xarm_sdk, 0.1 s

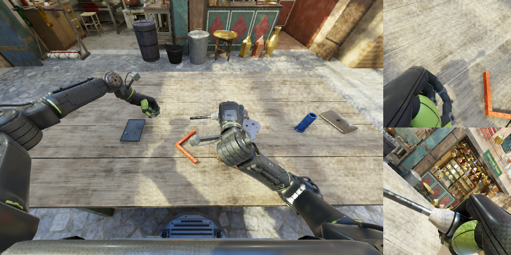R 466 -126 195, 58 -21 -78, 80 0 60, 0, tips 15 41 122, 21 47 124, 5 48 122, -12 47 122, -27 88 110. L 544 164 111, -50 -45 -74, -86 35 37, 0, tips 18 -39 106, 19 -51 108, 7 -45 63, -11 -43 56, -22 -42 51. Base. Head 0 50. Camera 100 1 567, 64 0 -77, 0 -100 0
right.set_servo_cartesian([465.6, -126.1, 195.3, 142.6, 9.8, 82.6])
right.set_gripper_position(0)
right.move_thumb(14.7, 40.7, 122.2)
right.move_index(20.9, 47.4, 123.9)
right.move_middle(4.6, 47.8, 121.7)
right.move_ring(-12.0, 47.3, 121.9)
right.move_little(-27.4, 88.2, 109.5)
left.set_servo_cartesian([543.7, 163.7, 110.6, 153.1, -34.4, -96.2])
left.set_gripper_position(0)
left.move_thumb(17.7, -39.1, 105.9)
left.move_index(19.1, -51.5, 107.9)
left.move_middle(6.7, -44.6, 62.8)
left.move_ring(-10.5, -43.3, 56.3)
left.move_little(-21.9, -41.8, 51.0)
base.move(0.0, 0.0, 0.0)
head.move(0.0, 50.0)

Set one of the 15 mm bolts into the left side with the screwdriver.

right.set_servo_cartesian([465.2, -126.0, 196.1, 142.8, 9.8, 82.7])
right.move_thumb(22.6, 63.7, 112.3)
right.move_index(18.3, 24.4, 110.3)
right.move_middle(4.9, 46.4, 121.1)
right.move_little(-27.1, 88.4, 109.5)
left.set_servo_cartesian([532.3, 123.4, 129.1, 144.0, -39.4, -90.7])
left.move_thumb(18.8, -42.7, 104.3)
left.move_index(20.3, -47.5, 105.3)
left.move_ring(-10.7, -43.5, 56.1)
left.move_little(-21.5, -41.8, 50.9)
base.move(0.0, 0.1, 0.0)
